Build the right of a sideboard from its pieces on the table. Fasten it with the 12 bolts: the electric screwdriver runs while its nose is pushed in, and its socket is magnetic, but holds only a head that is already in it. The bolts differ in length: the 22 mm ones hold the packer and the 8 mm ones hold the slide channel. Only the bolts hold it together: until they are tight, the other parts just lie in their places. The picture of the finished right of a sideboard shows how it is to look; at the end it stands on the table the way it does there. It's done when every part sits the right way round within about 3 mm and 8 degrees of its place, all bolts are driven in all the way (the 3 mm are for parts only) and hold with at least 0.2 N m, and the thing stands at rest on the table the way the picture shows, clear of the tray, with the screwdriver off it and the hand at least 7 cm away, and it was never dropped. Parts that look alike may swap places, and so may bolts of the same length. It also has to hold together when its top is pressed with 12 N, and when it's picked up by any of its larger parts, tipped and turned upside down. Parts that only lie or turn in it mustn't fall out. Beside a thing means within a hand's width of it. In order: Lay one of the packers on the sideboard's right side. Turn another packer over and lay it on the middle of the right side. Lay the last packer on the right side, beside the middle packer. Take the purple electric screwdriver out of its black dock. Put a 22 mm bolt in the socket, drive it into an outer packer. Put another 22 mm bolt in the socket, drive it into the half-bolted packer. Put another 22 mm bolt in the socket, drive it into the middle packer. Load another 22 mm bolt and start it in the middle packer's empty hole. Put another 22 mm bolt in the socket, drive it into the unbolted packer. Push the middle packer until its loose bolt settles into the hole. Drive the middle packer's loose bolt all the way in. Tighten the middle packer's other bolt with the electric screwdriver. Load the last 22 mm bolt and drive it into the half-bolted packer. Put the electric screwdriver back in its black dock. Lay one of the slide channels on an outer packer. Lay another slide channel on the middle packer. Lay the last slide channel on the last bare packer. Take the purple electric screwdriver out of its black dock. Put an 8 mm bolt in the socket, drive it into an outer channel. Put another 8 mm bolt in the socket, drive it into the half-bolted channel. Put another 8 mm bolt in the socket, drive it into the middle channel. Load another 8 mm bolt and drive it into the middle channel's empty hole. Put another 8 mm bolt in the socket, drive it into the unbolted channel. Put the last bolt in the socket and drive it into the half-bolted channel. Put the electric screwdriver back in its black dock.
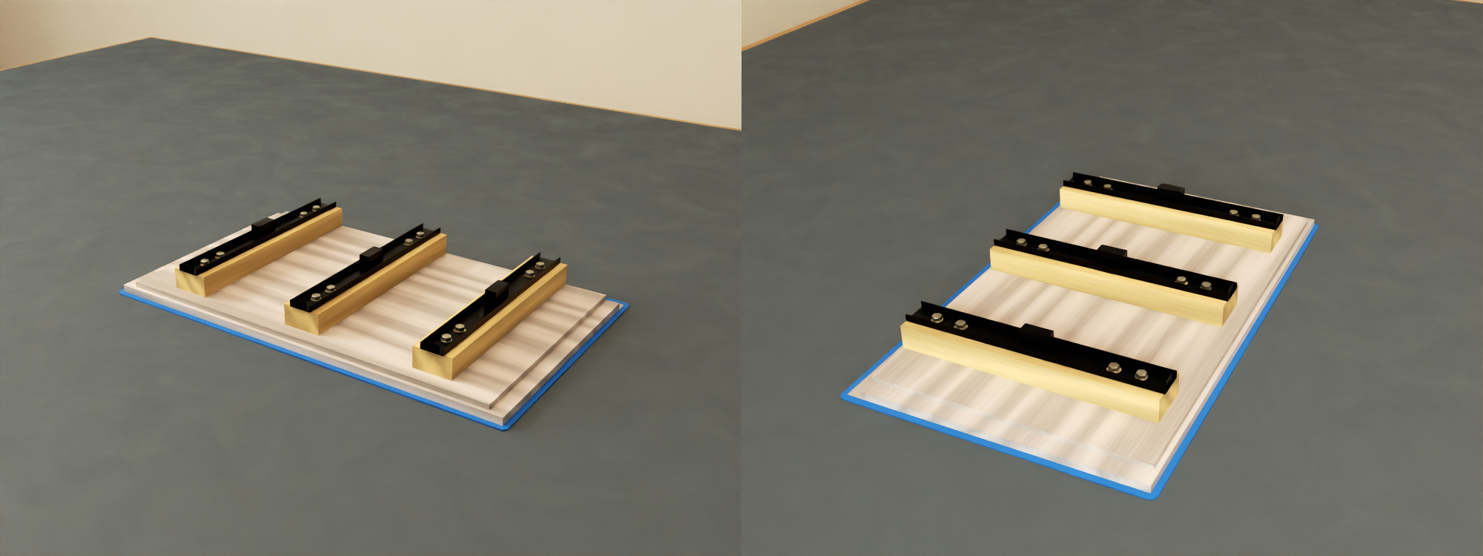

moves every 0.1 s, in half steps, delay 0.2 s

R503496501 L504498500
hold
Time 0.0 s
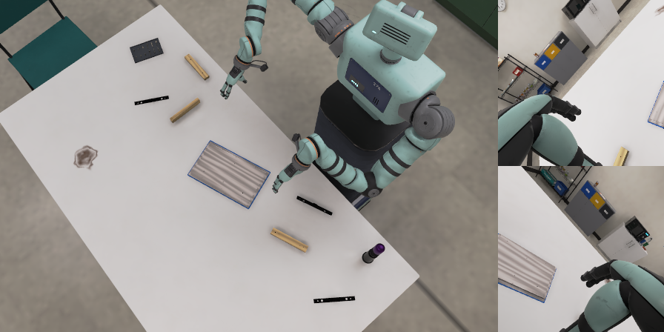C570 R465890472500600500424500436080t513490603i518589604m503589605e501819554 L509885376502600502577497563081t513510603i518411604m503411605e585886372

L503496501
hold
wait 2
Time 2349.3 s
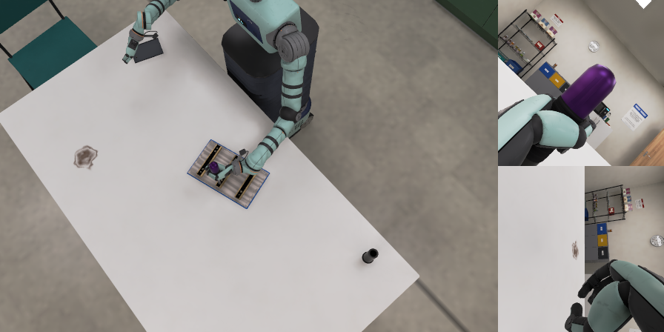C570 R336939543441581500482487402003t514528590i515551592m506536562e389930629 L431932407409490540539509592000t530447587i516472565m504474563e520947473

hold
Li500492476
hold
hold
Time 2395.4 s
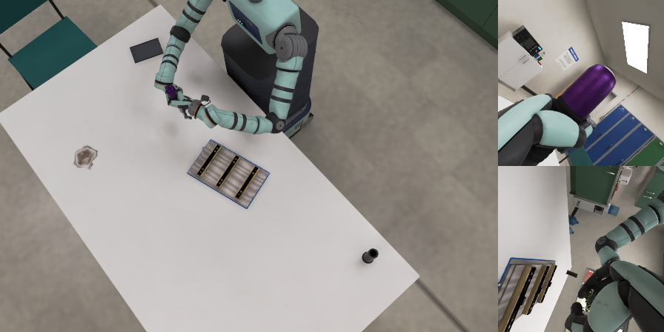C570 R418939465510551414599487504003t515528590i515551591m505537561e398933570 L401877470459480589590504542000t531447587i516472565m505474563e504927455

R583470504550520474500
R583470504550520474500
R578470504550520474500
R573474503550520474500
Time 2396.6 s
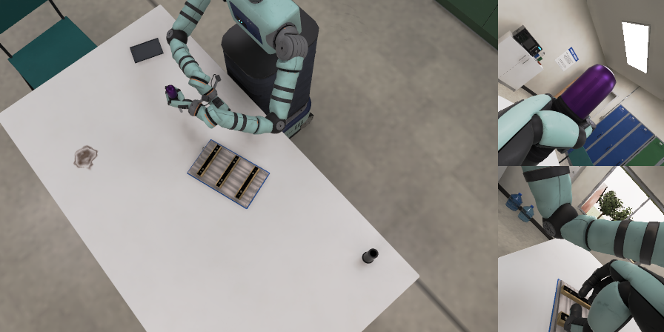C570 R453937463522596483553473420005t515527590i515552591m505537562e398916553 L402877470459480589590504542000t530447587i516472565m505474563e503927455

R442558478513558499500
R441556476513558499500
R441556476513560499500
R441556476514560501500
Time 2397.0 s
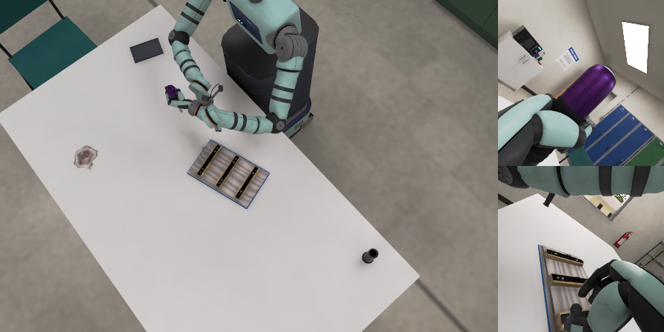C570 R440950457517598486514484402005t515527590i515552591m505537562e401920554 L401877470459480589590504542000t530447586i516472565m505474563e503927455

R441558476514558501500 Lt498490494
R443558477514558501500
R447554479514554501500e540488466
R455540486510544501500e529474465
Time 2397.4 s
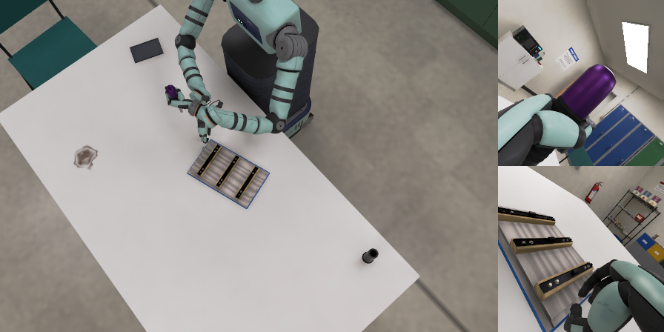C570 R428962452513599491475494403005t515527590i515552591m505537562e406922551 L402877469459480589590504542000t530447586i516472565m505474563e503927455

R467524494506530503500 Lt498489493
R483510498504516502500e512484484
hold
hold
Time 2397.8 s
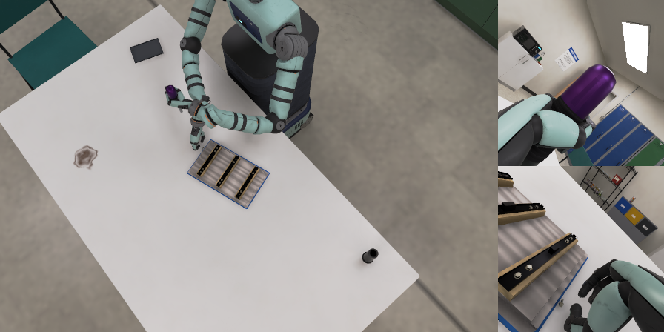C570 R420971448510599495448501415005t515527590i515552591m505537562e413918544 L402877469459480589590504542000t530447587i516472565m505474563e503927455

L500494504
hold
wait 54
R504500502
R510510497497498499500e510490490
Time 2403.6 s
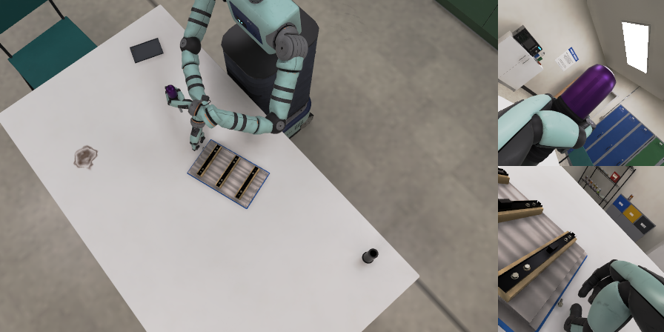C570 R420971448510599495447501415005t515527590i515552591m505537562e413918544 L401877470459480589590504542000t530447587i516472565m505474563e503927455

R515518494
R510516497e514490488
R505514502498500501500
R500510504e506492494
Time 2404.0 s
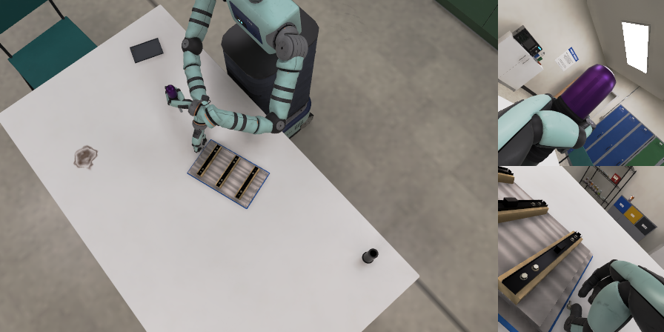C570 R422975447510599494448500415005t515527590i515552591m505537562e416917542 L402877470459480589590504542000t530447587i516472565m505474563e503927455

R500506504
R500500504
hold
Rt500502500
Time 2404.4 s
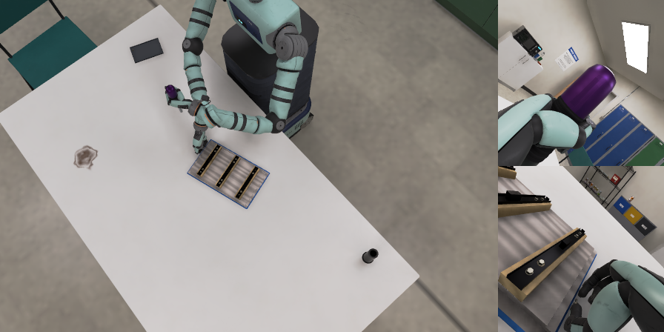C570 R422977447510599493448500415005t515527590i515552591m505537562e416916541 L401877470459480589590504542000t530447587i516472565m505474563e503927455

Rt500506500i500496500
Rt500505500
Rt500504500i500496500
Rt500498500i500499500
Rt500500499i500498499m500500499 Lm500487483
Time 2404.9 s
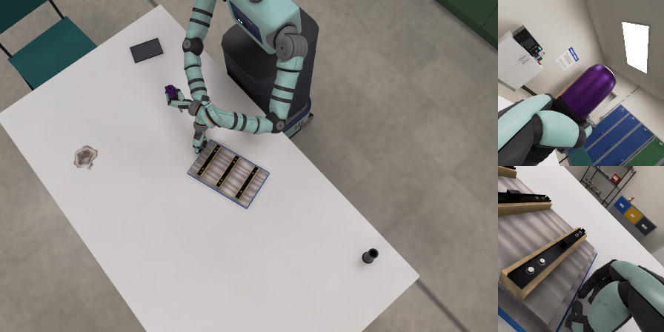C570 R422977447510599493448500415000t515531590i515550591m505537562e416916541 L401877469459480589590504542000t530447587i516472565m505474563e503927455

Rm500500498
Rt500502499m500500497
hold
Ri500499500m500500498
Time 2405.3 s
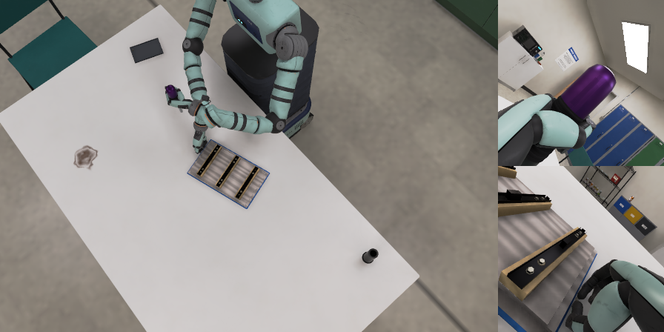C570 R422977447510599493448500415000t515530590i515549591m505537561e416916541 L401877470459480589590504542000t530447587i516472565m505474563e503927455

Ri500499500
Rm500500499
Ri500499500m500500499
hold
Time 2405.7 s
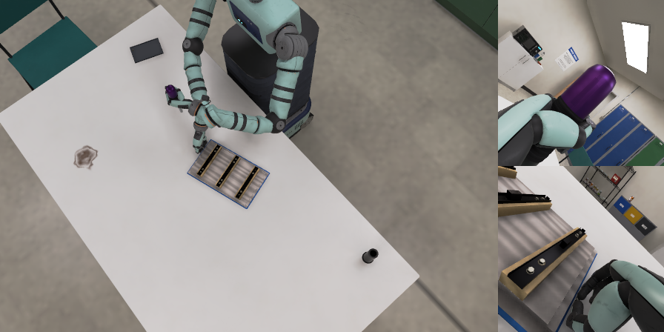C570 R422977447510599493448500415000t515531590i516547591m505537558e416916542 L402877470459480589590504542000t530447587i516472565m505474563e503927455

hold
Rt500502500
hold
Ri500499500
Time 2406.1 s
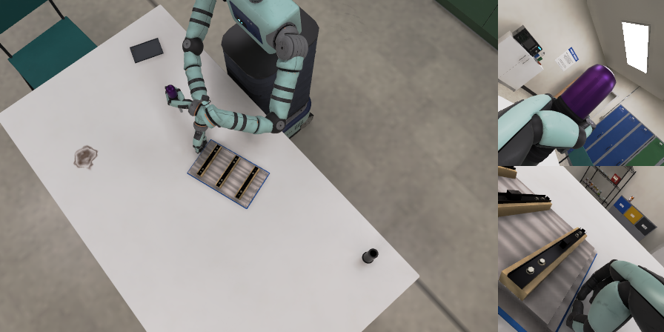C570 R422977447510599493448500415000t515531590i516546591m505537557e416916541 L402877470459480589590504542000t530447587i516472565m505474563e503927455

hold
hold
hold
hold
hold
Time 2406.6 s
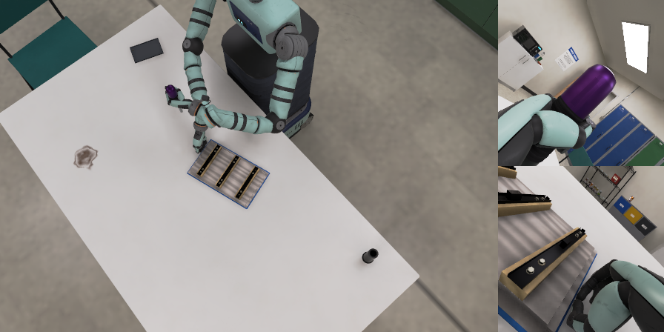C570 R422977447510599493448500415000t515532590i516546590m505537557e416916542 L402877470459480589590504542000t530447587i517472565m505474563e503927455

hold
hold
hold
Lm500486484
hold
hold
hold
hold
hold
hold
hold
hold
hold
hold
Li502492476
hold
hold
hold
Li501492476
hold
hold
hold
hold
hold
Li500492476
hold
hold
hold
Lm501487484
hold
hold
hold
hold
hold
Li501492476
hold
Lm500487483
hold
hold
hold
hold
hold
hold
hold
Lm500486484
hold
hold
hold
hold
hold
Lm499487484
hold
Lt497489493
hold
hold
Lt498489493
Lm501487483
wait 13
Lm500486484
Lt499489493
hold
hold
hold
hold
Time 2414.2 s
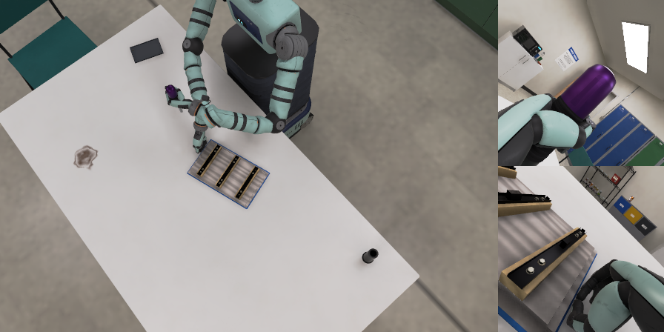C570 R422977447510599493448500415000t515532590i516546590m505537557e416916541 L402877470459480589590504542000t530447587i516472565m505474563e503927455

hold
Lt498489493
hold
hold
hold
hold
hold
hold
hold
Lt497489493
hold
hold
hold
hold
hold
hold
hold
hold
Lt498489492
hold
hold
hold
hold
hold
hold
hold
hold
hold
Lt498490494
hold
Lm500487483
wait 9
R500496504
R498494505e494492497
R492492509
R482488517500498500500e471492510
R476488523500490500500
R478492526500478500500
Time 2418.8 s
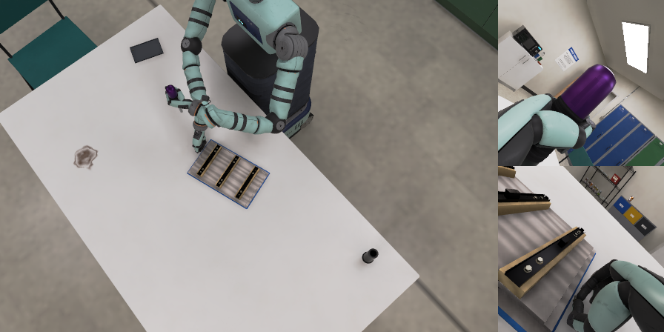C570 R420977448510599494448500415000t515533590i516546591m505537557e412914543 L402877469459480589590504542000t530447587i516472565m505474563e503927455

R508496498500504500500 Lt499489493
Rm500500501
R510496497
Lt498489493
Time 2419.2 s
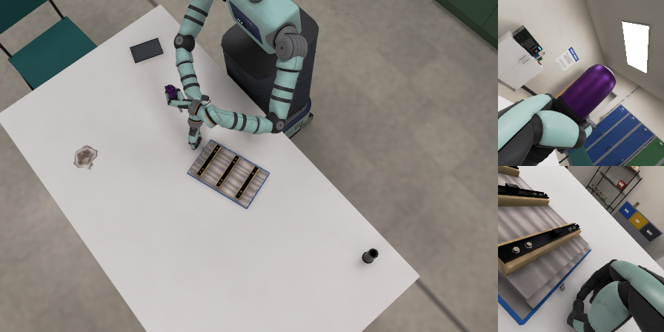C570 R419976449510599494450500413000t515533590i516546591m505537557e411914543 L401877470459480589590504542000t530447587i516472565m505474563e503927455

Rt500501500
Lm500486484
R500496504
Ri500499500
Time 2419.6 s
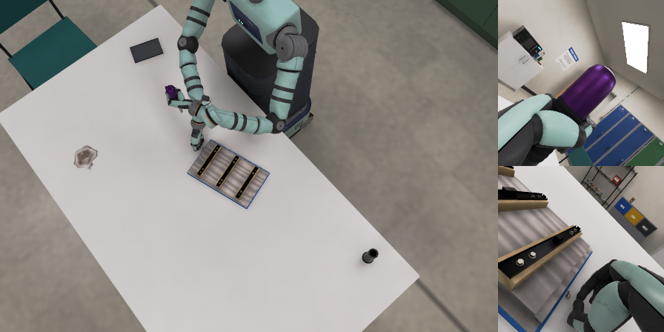C570 R419976449510599494449500414000t515533590i516546591m505537558e411914543 L402877469459480589590504542000t531447587i516472565m505474563e503927455

hold
hold
hold
hold
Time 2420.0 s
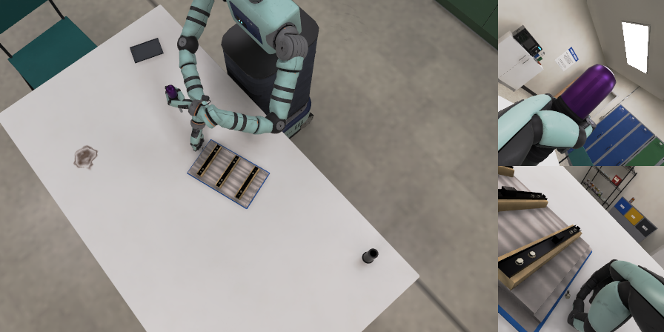C570 R419976449510599494449500414000t515534590i516545591m505537558e411914543 L402877470459480589590504542000t530447587i516472565m505474563e503927455

Ri500499500
hold
Lt497489493
Rt500501500
hold
hold
hold
Ri500499500
hold
Lt498489493
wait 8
Lm501487484
hold
hold
hold
R502492503t500500499i500500499m500500501
R502486503t500499500i500501500m500500502
R500484504t500492501i499507500m500499503
R500486504t499487502i498513501
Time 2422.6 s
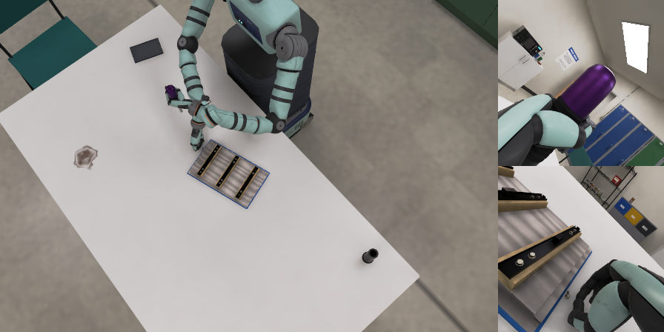C570 R419975449510599494449500414000t515534590i516545591m505536559e411914543 L401877470459480589590504542000t530447587i516472565m505474563e503927455

R500490504t499488500m500500502 Lm500487483
hold
Rm500501501
hold
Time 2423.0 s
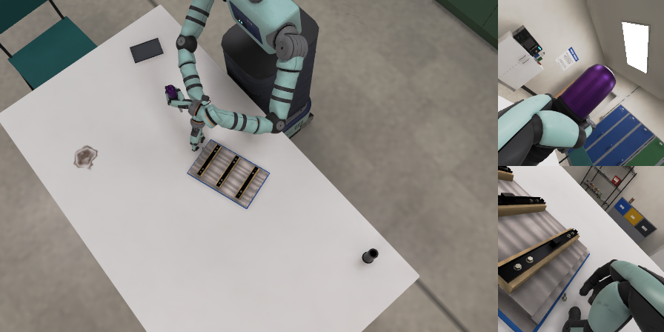C570 R419974449510599494449500414013t514521590i514558592m505536561e410914543 L401877470459480589590504542000t530447587i516472565m505474563e503927455

hold
hold
hold
Lm500486484
Lt499489493
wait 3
Lm499487484
hold
hold
Lt498489493
hold
hold
Lm500487484
Lt497489492
Lm501487484
hold
Lt498489493
hold
hold
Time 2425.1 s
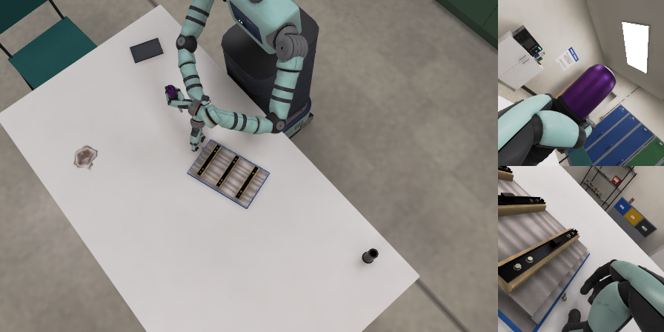C570 R419974449510599494449500414014t514520590i514558592m505537562e410914543 L401877470459480589590504542000t530447587i516472565m505474563e503927455

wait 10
R501496502
R505496497498502501500
R511498491497502502500e515490487
R513502490497502502500
R512502489496502500500e525490483
R508506493 Lm500487483
